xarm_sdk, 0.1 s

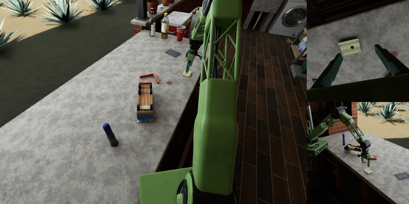R 932 -240 93, 2 2 -100, -83 56 -1, 95. Base. Head -8 48. Camera 18 184 740, 66 -9 -74, -14 -99 0
arm.set_servo_cartesian([932.4, -240.1, 92.9, -179.4, 1.6, -124.0])
arm.set_gripper_position(773)
base.move(0.0, 0.0, 0.0)
head.move(-7.9, 48.0)

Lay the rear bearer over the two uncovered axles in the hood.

arm.set_servo_cartesian([954.5, -249.0, 61.9, -179.4, 0.5, -126.0])
base.move(0.2, -0.1, 0.0)
head.move(-7.8, 48.0)
